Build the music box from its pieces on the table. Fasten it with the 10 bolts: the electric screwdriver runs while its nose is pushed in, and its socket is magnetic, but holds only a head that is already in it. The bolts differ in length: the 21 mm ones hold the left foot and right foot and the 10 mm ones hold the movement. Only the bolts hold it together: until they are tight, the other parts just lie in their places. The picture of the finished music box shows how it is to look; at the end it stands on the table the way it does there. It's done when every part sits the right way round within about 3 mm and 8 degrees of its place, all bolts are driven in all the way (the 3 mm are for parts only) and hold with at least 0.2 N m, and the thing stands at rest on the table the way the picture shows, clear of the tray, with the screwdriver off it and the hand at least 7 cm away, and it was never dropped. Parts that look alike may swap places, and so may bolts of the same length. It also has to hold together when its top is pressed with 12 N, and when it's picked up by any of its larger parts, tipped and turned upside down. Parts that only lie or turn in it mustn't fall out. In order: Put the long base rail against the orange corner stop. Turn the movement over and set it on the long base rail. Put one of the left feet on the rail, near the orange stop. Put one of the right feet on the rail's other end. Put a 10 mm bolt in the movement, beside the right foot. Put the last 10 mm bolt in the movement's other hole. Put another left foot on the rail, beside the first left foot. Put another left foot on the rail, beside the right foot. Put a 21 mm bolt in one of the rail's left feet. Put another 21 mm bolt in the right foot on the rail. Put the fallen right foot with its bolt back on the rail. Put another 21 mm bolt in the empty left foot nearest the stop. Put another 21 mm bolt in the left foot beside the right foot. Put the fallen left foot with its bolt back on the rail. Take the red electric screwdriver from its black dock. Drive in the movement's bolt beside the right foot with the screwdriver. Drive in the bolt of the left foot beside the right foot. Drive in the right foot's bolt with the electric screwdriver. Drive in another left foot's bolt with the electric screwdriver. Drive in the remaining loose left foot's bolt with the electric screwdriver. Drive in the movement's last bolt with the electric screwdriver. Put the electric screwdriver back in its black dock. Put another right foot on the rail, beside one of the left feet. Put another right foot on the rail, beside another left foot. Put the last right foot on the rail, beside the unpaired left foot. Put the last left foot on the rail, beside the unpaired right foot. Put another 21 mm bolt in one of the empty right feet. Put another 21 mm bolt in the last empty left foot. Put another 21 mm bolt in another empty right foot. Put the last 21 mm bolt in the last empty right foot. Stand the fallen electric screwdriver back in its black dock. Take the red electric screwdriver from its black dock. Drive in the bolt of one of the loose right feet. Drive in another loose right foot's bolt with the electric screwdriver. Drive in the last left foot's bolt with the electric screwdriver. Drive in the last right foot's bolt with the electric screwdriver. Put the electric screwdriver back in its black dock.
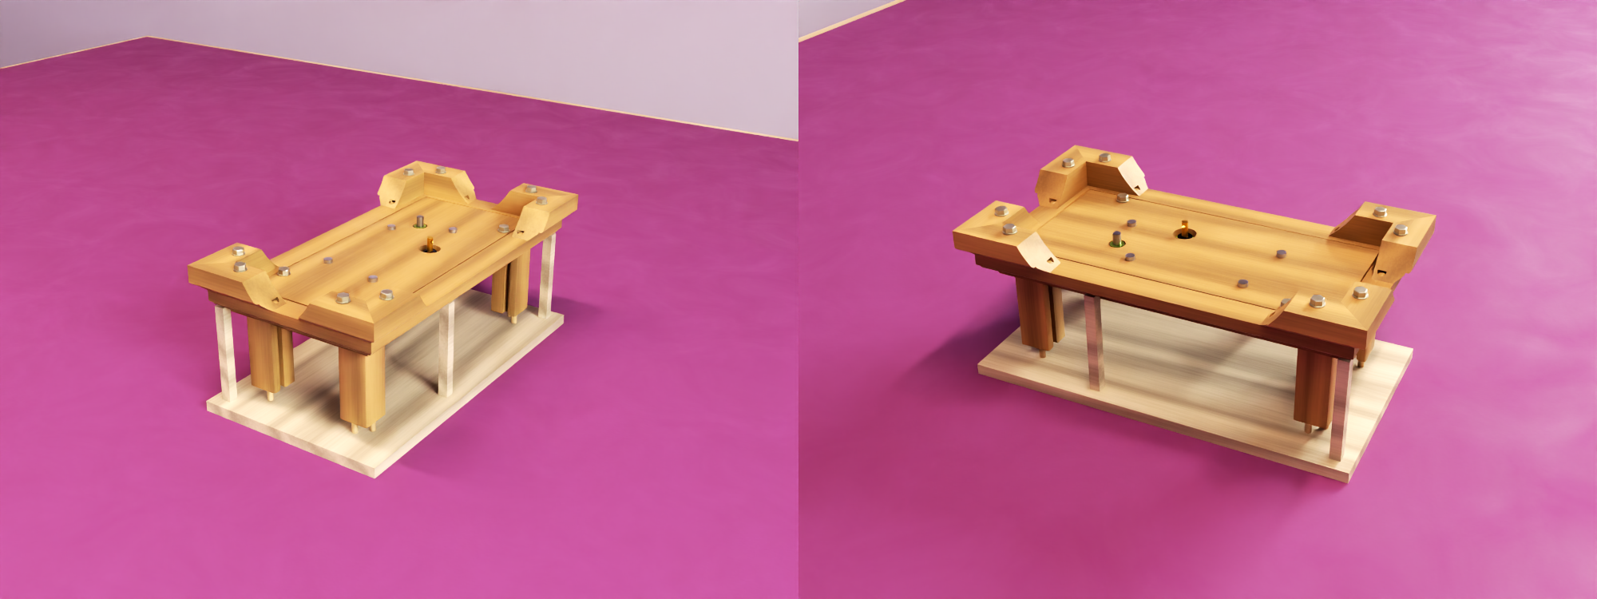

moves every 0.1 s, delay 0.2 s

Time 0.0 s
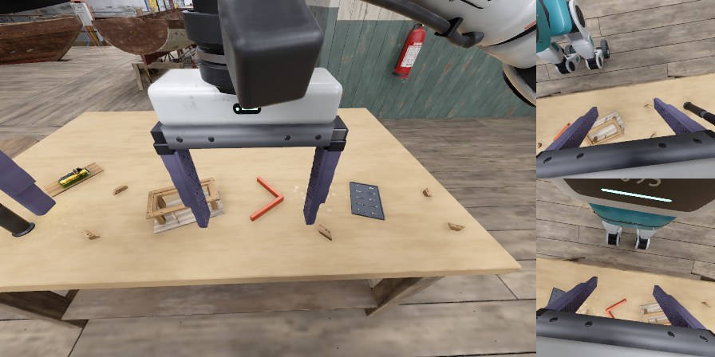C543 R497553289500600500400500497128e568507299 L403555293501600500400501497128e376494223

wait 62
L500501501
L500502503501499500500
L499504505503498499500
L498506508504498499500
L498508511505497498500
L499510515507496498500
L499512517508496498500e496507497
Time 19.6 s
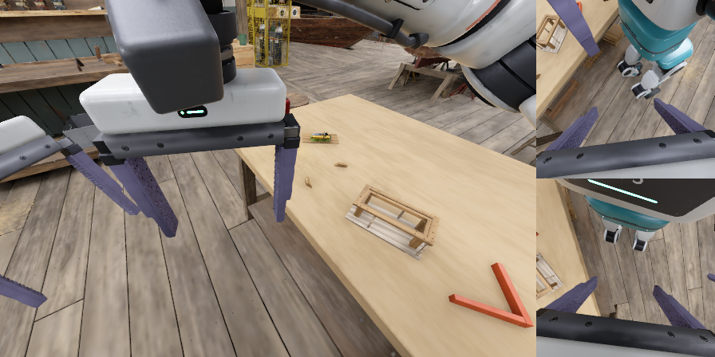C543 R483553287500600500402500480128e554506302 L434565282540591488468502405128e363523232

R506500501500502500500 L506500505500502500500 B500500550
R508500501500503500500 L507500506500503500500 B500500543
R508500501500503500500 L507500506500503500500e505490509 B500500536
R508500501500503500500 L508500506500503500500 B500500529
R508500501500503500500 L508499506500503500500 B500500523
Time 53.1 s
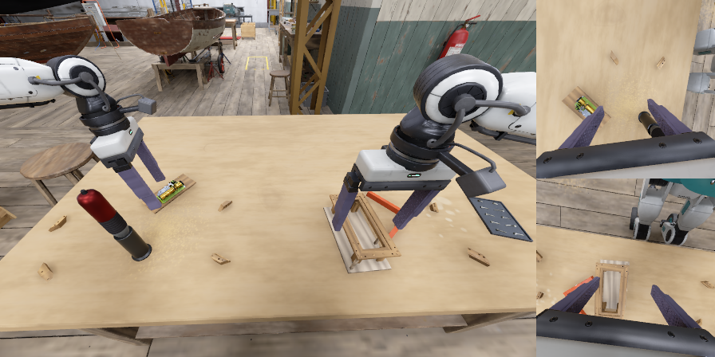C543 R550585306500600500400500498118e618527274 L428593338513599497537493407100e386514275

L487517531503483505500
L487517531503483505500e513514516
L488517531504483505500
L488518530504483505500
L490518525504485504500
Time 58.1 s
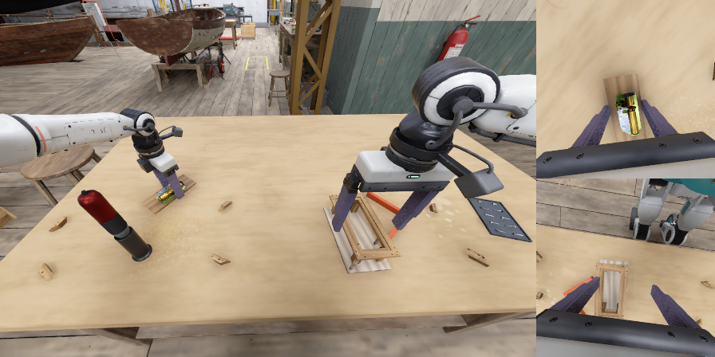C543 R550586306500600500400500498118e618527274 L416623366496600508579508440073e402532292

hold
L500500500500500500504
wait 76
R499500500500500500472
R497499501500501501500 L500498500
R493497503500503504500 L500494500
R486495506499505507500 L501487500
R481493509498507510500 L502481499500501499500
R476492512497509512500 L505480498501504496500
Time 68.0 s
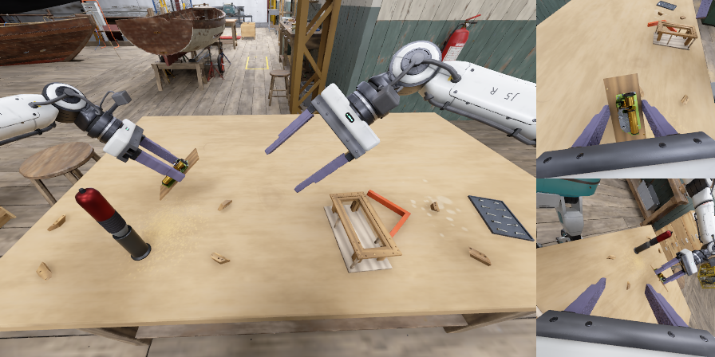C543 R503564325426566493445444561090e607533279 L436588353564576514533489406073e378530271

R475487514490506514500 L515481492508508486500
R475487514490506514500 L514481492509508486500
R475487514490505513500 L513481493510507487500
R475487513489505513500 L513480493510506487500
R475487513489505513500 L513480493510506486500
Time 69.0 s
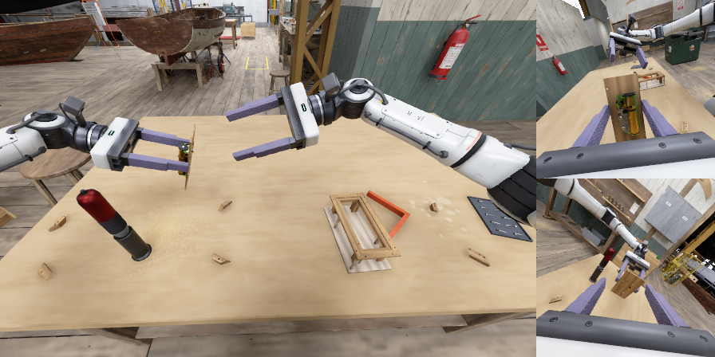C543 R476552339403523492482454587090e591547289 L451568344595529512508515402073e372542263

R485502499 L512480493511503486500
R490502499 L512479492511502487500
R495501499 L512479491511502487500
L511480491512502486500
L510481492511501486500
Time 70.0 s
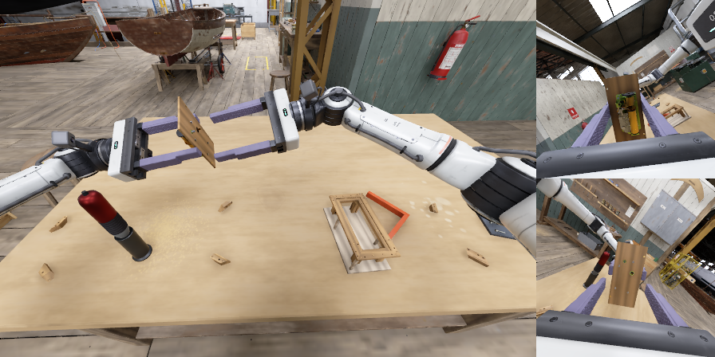C543 R470556343403522491482456588090e588551296 L463552340597480509518545413073e374557263

L500499500
hold
hold
hold
hold
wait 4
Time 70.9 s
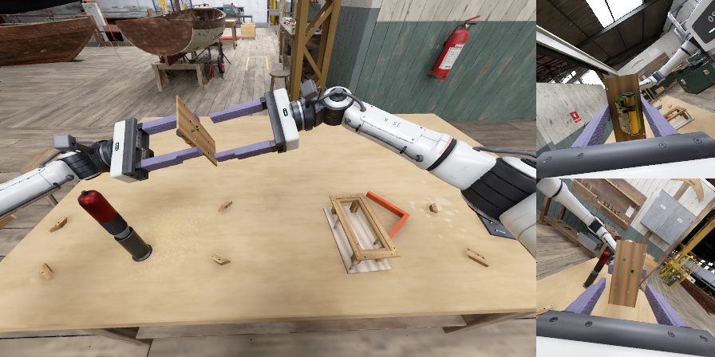C543 R470556343403522491482456588090e588551296 L463551340597478509519546413073e374558263

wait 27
R498500500
R496501500
R493502499499500500500
R490503499
R489503499
R489503498
R492502499
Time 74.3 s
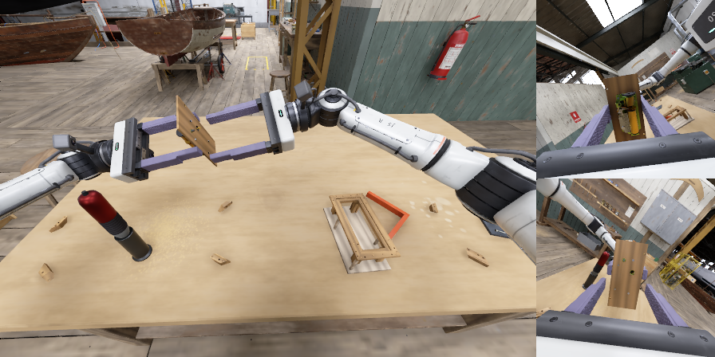C543 R467557343403521491482456588090e585552298 L463551340597478509519546413073e374558263

R496501500
hold
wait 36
R499500500499500500460
R499500500499500500460
R500500499500500500460
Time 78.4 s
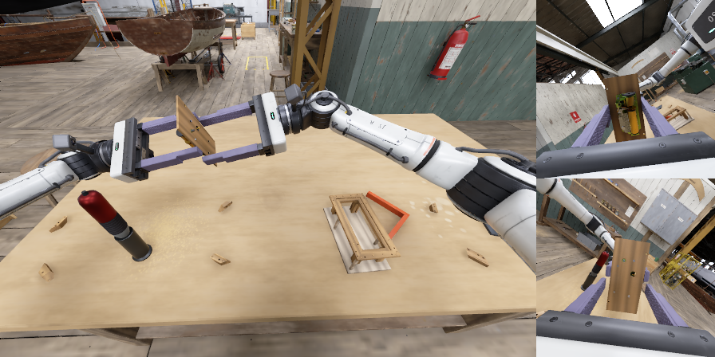C543 R464558343403521491482456588090e583552298 L463551340597478509519546413073e374558263

hold
hold
R500500500500500500460
R500500500500500500490
R500500500500500500490
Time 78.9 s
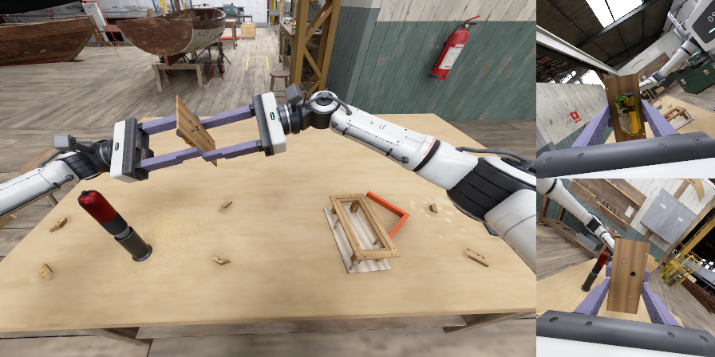C543 R464558343403521491482457588073e583552298 L463551340597478509519546413073e374558263

R500500500500500500490
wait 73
L500500500500500500514
L500500500500500500513
hold
hold
hold
hold
hold
L498501499
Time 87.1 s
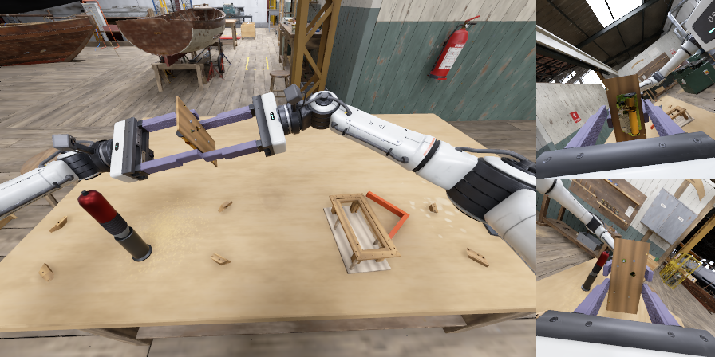C543 R464558343403522491482457588073e583552298 L463551340597478509519546413086e374558263

L493502499
L486503499
L479505498500500501460
L472509495500500503460
R501500500 L467513493500500506460e491490489
R505502499502500498500 L467516490500501511500
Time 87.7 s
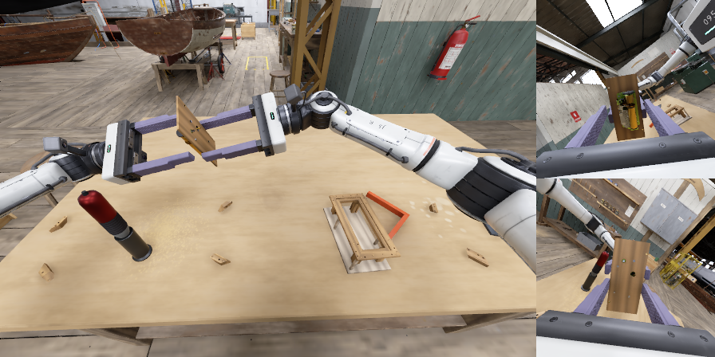C543 R464558343403522491482457588073e583552298 L455553339597479509518546413086e372557259

R511505498504499496500 L468519488499501515460
R520509496507498493500 L470522487499500517500
R527513495510497490500 L471523487500500518500
R531514495512496488500 L471523486500500519500
R533515495512495487500e520482493 L470523486499500519500
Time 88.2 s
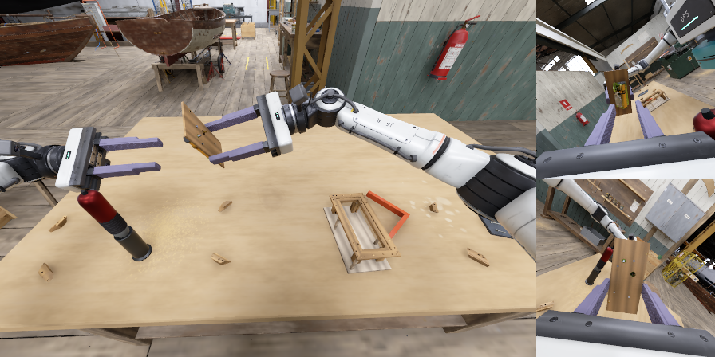C543 R470561342405530491477451584073e589549296 L438563333599503509507548413042e367550252

R534515494511495487500 L470523486499501518500e494489488
R534515494511494487500 L470522486499501518500
R535515494511493487500 L469521486499501519500
R535515494510493487500 L469523486499501519500
R535515495510493487500 L468523487499501519500
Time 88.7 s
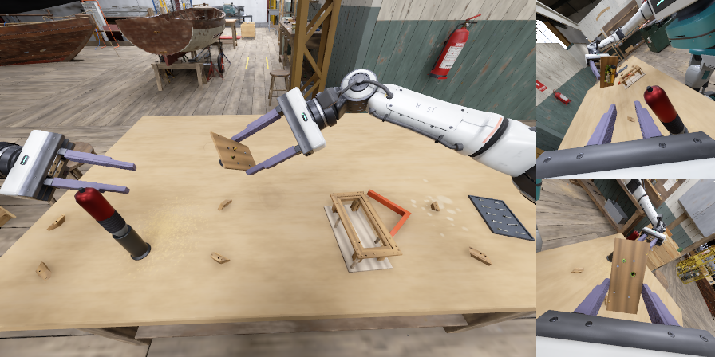C543 R487565334417555493456442569073e598537287 L420572322592537508488547412042e362540242

R535515494510493486500e512486492 L468523486499501519500
R535514494510492486500 L468522485499501518500
R535513494509491487500 L468521485500501518500
R536515494508491487500 L467522486499501519500
R537514495508491486500 L467521486499501519500
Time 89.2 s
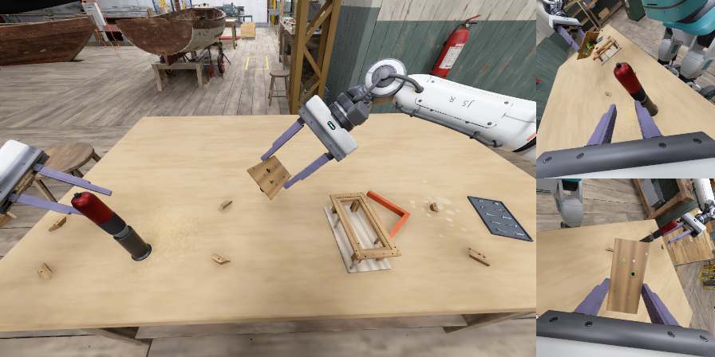C543 R506574331435575495433445550073e604532282 L402585315574567506472539412042e360538236

R536513495507490486500 L467520486499501518500
R536514495507490486500e507491493 L466519486499501518500
R536514495506490486500 L466519486498501519500
R536513495506490486500 L466519485498501519500
R536514495505489486500 L466520486499501519500
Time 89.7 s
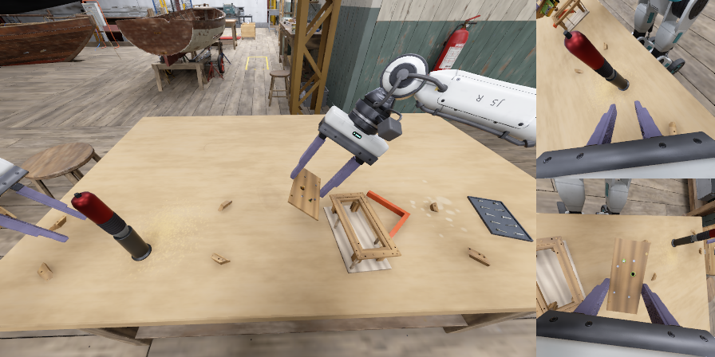C543 R526582328458590497413460529073e609529277 L383596308547588504459526413042e359537230

R537513494504489486500 L466520486499501518500
R536512494504489486500 L467519486498501518500
R535512494504489486500 L469519487498501517500
R534513495502489487500 L474519490499501514500
R530513496501491488500e504497496 L481517492499501510500
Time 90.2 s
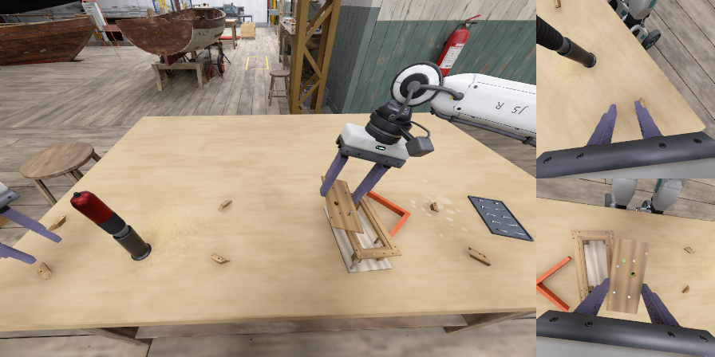C543 R546589324483599499402483507073e613527274 L365606300514599502451508413042e358536224

R521514497501493491500 L490514496499501506500
R513515498501496494500 L496510499
R506516499 L499505499500500501500
R502514500500499500500
R500510500
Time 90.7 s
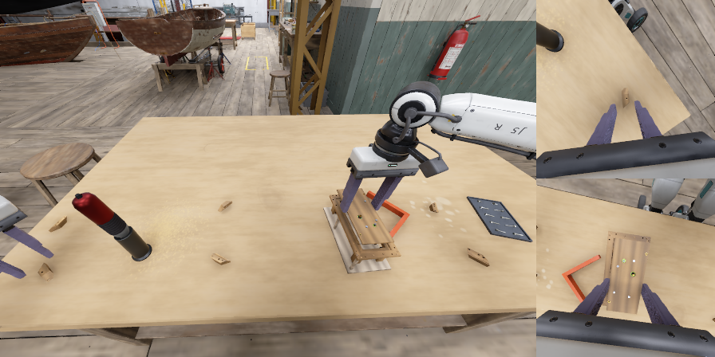C543 R559598325500600500400500492073e617529277 L360615297501600500451500413042e362536222

R499506500500500500500
hold
R500500500
hold
hold
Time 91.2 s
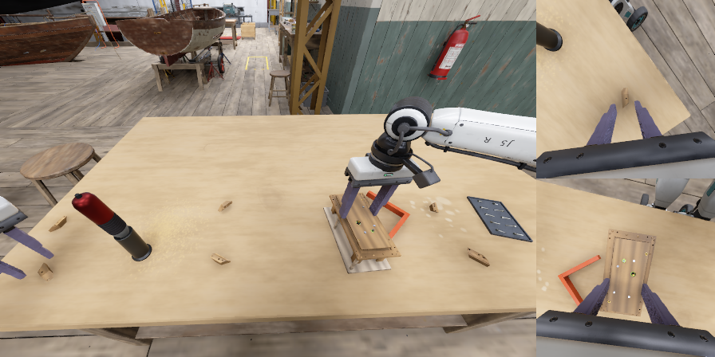C543 R559604327500600500400500492073e616533278 L359617300500600500450501413042e360539226

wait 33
L501500500500500500490
L505501497500501500500
R500500500 L510503494500503500500
R500502500500501500500 L512507492500503500500
R500503500 L511510492500503500500
R500502500 L507511495
R500502500 L503510498
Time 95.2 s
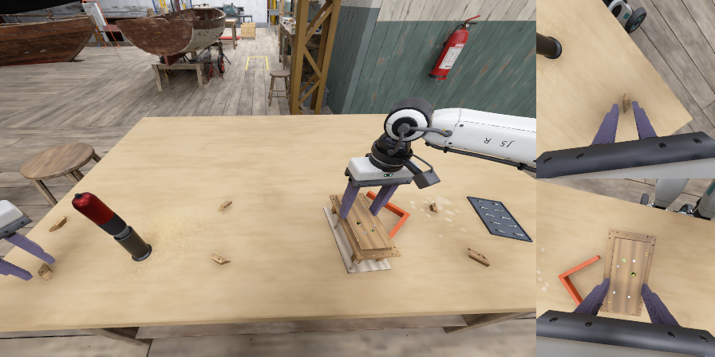C543 R559605327500600500400500493073e616533278 L363619298500600501447501415032e360538223

R500502500 L501507499
L500504500
L500502500
hold
hold
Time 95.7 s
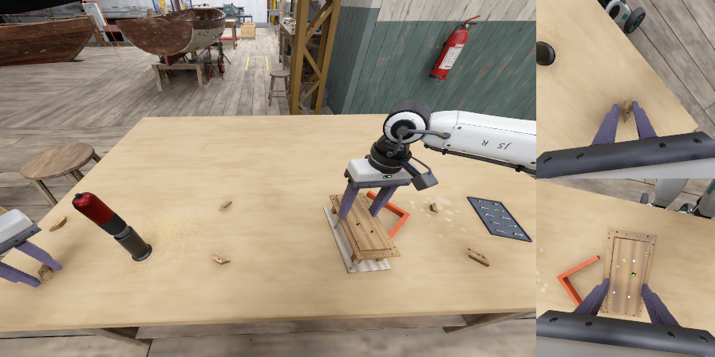C543 R560603325500600500400500492073e617531277 L366621293500600501447501415032e362536220

L500499500500500500479
hold
hold
hold
hold
hold
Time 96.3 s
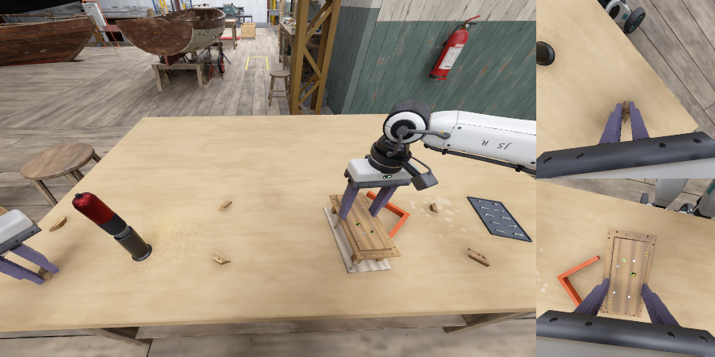C543 R560603325500600500400500492073e617531277 L366620293500600501447501415016e362536220

L500500500500500500494
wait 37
R500502499500500500514
R500502499500500500508
hold
hold
hold
R501502500
R501501500
R502500500
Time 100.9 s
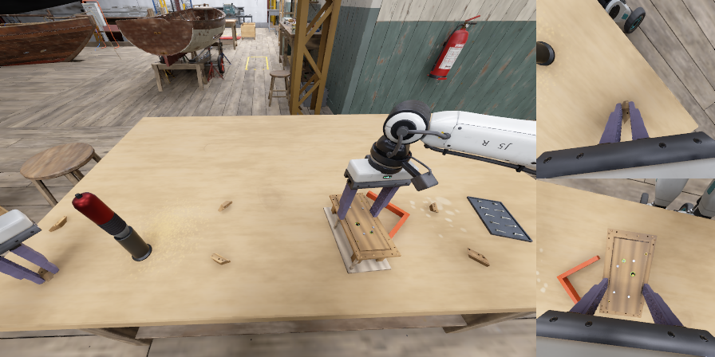C543 R560603325500600500400500492080e617531277 L366620293500600501447501415016e362536220

R503499501
R503498501
R503499501
R503500500
R503500500
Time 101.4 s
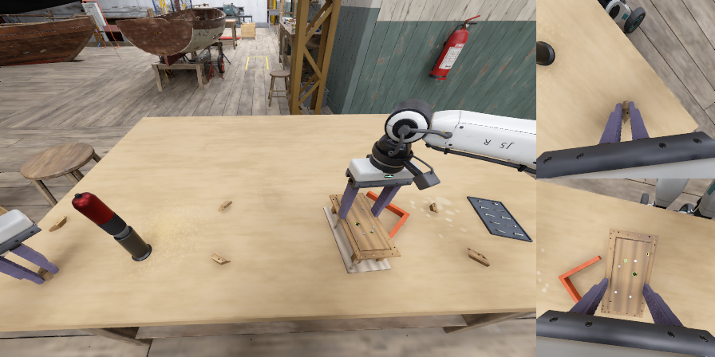C543 R560605327500600500400500493081e617533277 L365623297500600501446501416016e360538223

hold
R502500501
hold
R501499500
R500496500
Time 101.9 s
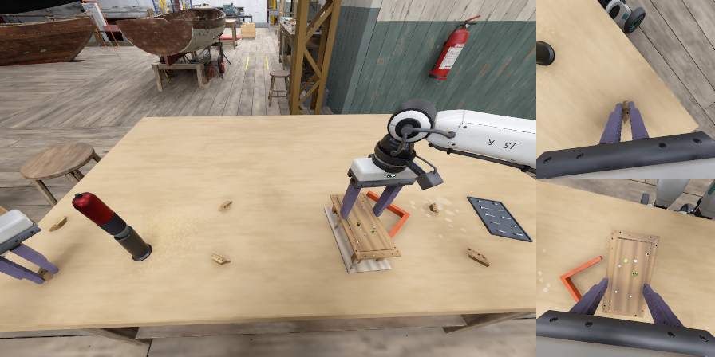C543 R561605327500600500400500493081e617533277 L365623297500600501446501416016e360538223

R499494500
R498494499
R498495498500500500460
R498495496500500500460
R499497494500500500460
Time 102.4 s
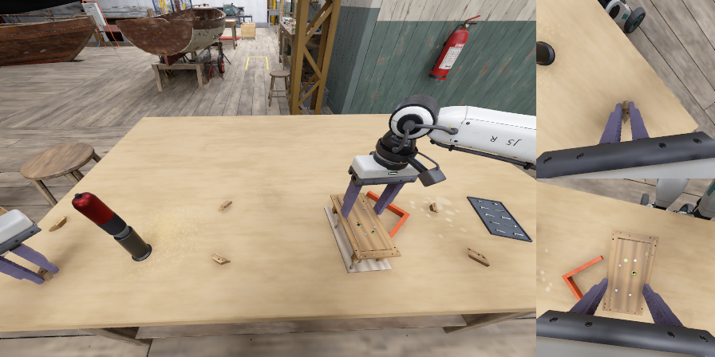C543 R561603327500600500400500493081e617532277 L365623297500600501446501416016e360538223

R500499493500500500460
R500501494500500500460
R500502497500500500474
R500504499
R500505499
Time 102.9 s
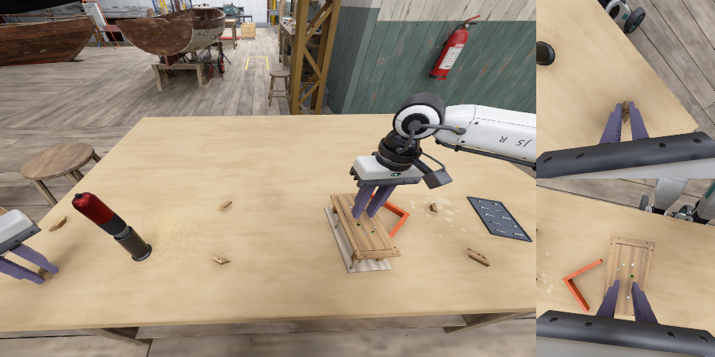C543 R560602324500600501400500493013e618532275 L365623297500600501446501416016e360538223

R500505499
R501504500
R501503499
R500502497
R500501496
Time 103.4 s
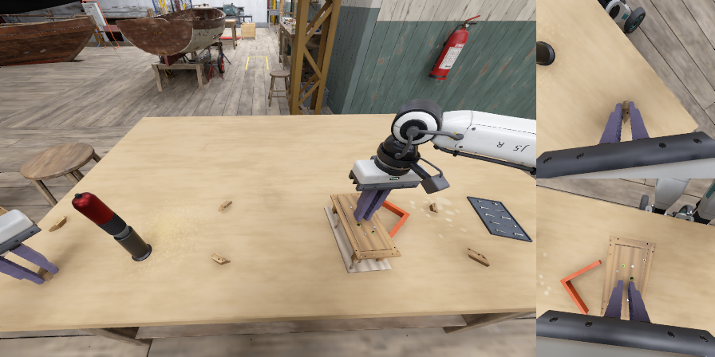C543 R561604324500600500400500493013e618533275 L365623297500600501446501416016e360538223

R500500496
R500500496
R500500495
R501500496
hold
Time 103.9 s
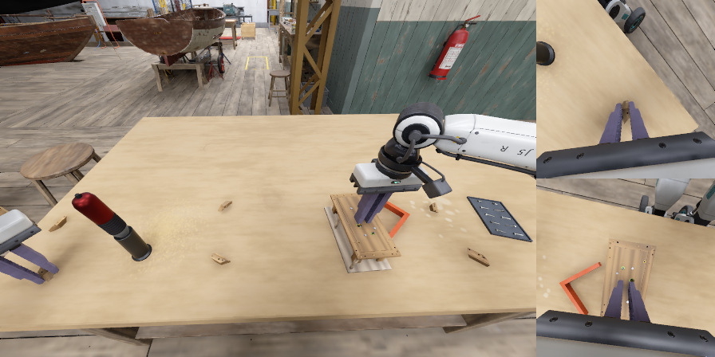C543 R561605322500600501400500493013e619533274 L365623297500600501446501416016e360538223

R500500500
R500501502
R500502504
R500503503
R499503501
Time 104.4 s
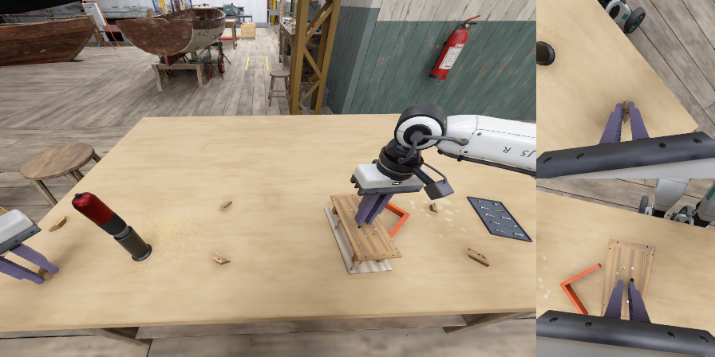C543 R561605322500600500400500493013e619534274 L365623297500600501446501416016e360538223

hold
hold
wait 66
R500500500 L500499501
R500498500 L500495501
R500494500 L500490500
